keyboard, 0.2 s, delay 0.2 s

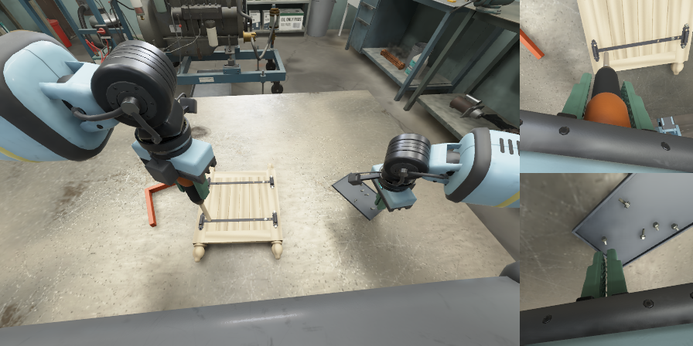R 346 473 258, 26 97 2, -8 0 100, 4. L -132 310 204, 0 100 0, 94 0 -35, 37. Base. Head -5 52. Camera 1269, 0 79 62, 100 0 0

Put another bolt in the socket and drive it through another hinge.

R> a4 f3 z3 L> f2 w1 x37
